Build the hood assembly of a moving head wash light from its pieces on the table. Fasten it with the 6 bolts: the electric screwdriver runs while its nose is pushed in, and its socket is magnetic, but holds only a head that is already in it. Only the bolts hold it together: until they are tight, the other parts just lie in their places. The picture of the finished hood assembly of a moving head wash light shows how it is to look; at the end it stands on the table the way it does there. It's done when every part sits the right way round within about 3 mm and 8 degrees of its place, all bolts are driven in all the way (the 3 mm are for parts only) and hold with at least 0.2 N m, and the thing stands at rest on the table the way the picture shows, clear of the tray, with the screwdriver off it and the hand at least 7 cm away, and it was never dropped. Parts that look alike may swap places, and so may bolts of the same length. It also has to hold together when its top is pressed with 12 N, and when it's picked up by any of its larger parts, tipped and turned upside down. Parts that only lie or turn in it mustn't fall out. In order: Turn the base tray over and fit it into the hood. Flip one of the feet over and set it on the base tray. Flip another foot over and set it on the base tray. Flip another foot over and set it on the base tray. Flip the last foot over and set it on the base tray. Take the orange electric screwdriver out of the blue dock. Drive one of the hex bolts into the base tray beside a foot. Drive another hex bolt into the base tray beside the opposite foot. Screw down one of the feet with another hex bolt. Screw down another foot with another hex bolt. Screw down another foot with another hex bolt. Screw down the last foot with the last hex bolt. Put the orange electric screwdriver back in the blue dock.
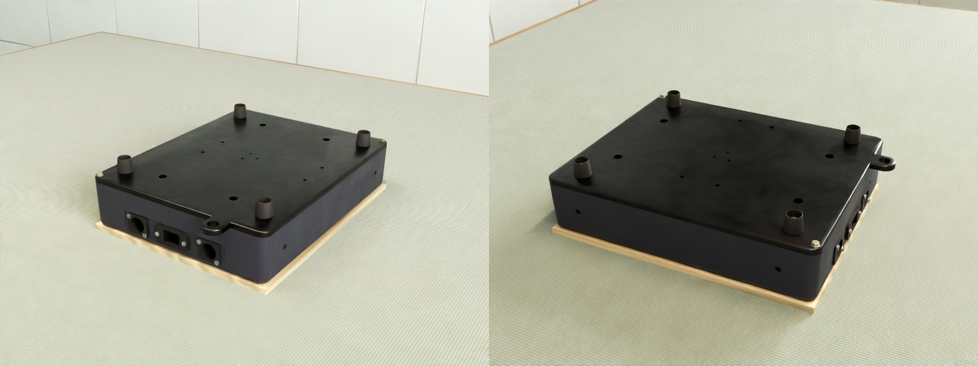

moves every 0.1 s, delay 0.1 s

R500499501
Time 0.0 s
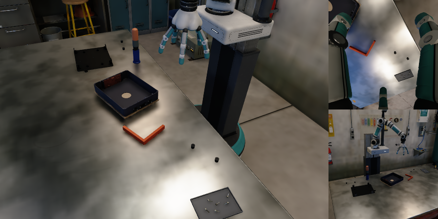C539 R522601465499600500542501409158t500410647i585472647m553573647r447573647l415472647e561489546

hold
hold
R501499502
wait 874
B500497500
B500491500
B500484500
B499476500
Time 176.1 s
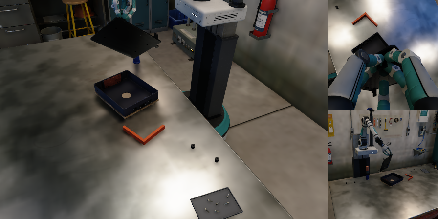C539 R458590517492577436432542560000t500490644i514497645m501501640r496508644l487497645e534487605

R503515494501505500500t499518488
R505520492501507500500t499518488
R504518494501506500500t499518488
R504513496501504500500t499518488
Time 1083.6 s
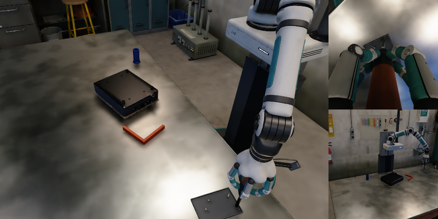C539 R563656354499600500411499454030t500477646i522493646m513519646r486519647l478493646e585525428

Rt498522487
Rt498522487
Rt498522487
Rt498522487
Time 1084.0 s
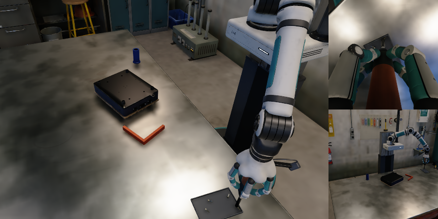C539 R563656354499600500411499454030t500477646i522493646m513519646r486519647l478493646e585525428

Rt498522487
Rt498522487
Rt498522487
Rt498522487
Rt498522487
Rt498522487
Rt498522487
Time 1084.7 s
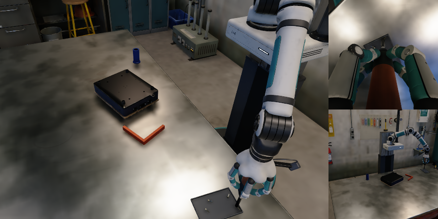C539 R563656354499600500411499454030t500477646i522493646m513519646r486519647l478493646e585525428

Rt498522487
Rt498522487
Rt498522487
Rt498522487
Rt498522487r520473479
Rt498522487
Rt498522487
Rt498522487
Rt498522487l533512477
Rt498522487
Rt498522487l532512477
Rt498522487
R501499501500501500500t498522487
R503499500500502500500t498522487
R505499498500503500500t498522487
R506498498t498522487
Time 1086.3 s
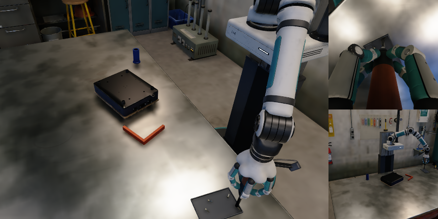C539 R564656353499600500411499455030t500477646i522493646m514519646r487519647l478493646e585525427

R506498499t498522488
R504497500t498522487l532512478
R502496501t498522487
R501493501t498522487l532512477
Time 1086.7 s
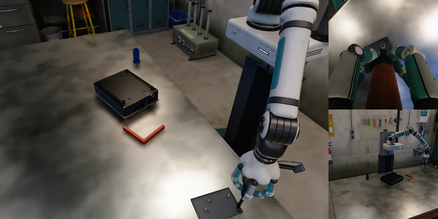C539 R565656353499600500410499456030t500477646i522493646m514519646r487519647l478493646e586525427

R500490501t498522487
R497492502499502496500t498522487r519472478
R492495504499504493500t498522487
R484498506498506488500t498522487
